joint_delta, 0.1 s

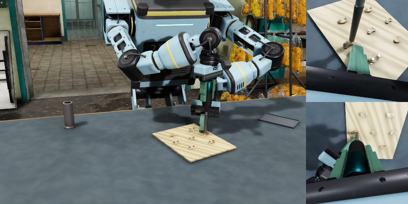R joints 90 0 -53 77 53 -116 30, 530 7 162, -1 0 -100, 50 -86 0, 35. L joints 94 27 -110 112 -1 -58 -89, 499 9 22, 71 -41 -58, -50 -87 0, 0. Torso joints 411. Base. Camera 1534 -445 513, -92 23 -32, 24 97 0

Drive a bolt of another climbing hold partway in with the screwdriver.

R512504491500516504508490 L500498498495508503498500 T499
